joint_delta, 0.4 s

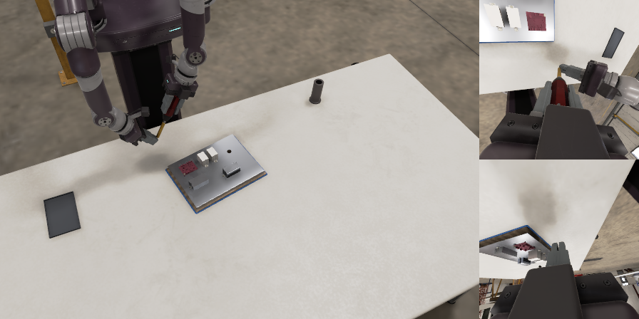R joints 9 46 58 79 85 34 -5, 338 -108 89, 0 57 -82, -100 1 1, 2. L joints -22 23 49 98 93 26 -69, 339 -30 208, -1 -46 -89, -1 -89 46, 30. Torso joints 844. Base. Camera 1300 -242 1193, -55 27 -79, 42 91 2

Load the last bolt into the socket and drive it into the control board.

R505501493503488501507498 L500496505497507501494490 B500500500
